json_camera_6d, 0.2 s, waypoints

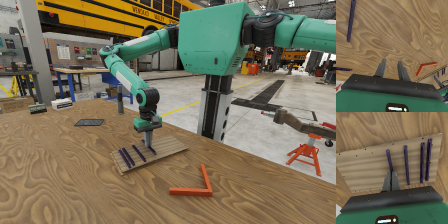R -87 137 659, -4 94 33, -83 16 -54, 3. L 392 213 254, -27 79 55, -94 -35 5, 33. Base. Camera 1155, 4 -94 -33
{"right": {"position": [-0.087, 0.137, 0.659], "rotation": [0.563, 0.295, -0.772, -0.826, 0.155, -0.543], "gripper": 0.003}, "left": {"position": [0.392, 0.213, 0.254], "rotation": [-0.227, 0.501, -0.835, -0.936, -0.349, 0.045], "gripper": 0.033}, "base": [0.000, 0.000, 0.000]}

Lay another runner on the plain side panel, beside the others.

{"right": {"position": [-0.086, 0.136, 0.658], "rotation": [0.564, 0.294, -0.772, -0.825, 0.155, -0.543], "gripper": 0.000}, "left": {"position": [0.432, 0.238, 0.230], "rotation": [-0.312, 0.406, -0.859, -0.933, -0.304, 0.195], "gripper": 0.040}, "base": [0.000, 0.000, 0.000]}
